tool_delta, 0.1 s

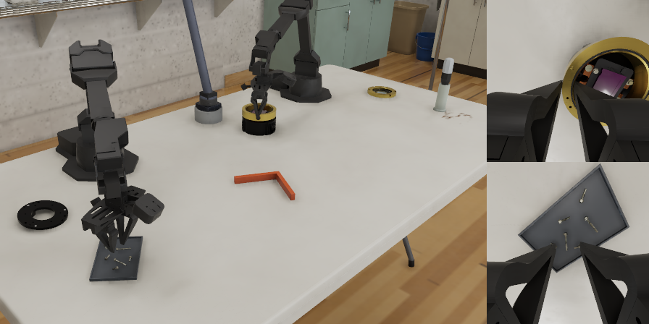R -252 653 899, -1 100 3, 48 -2 88, 30. L 63 622 1595, -1 100 0, 6 0 100, 14. Camera 703, 1 45 89, 100 -2 0

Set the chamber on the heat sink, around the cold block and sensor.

R500500500500500500501 L500501502500500500496
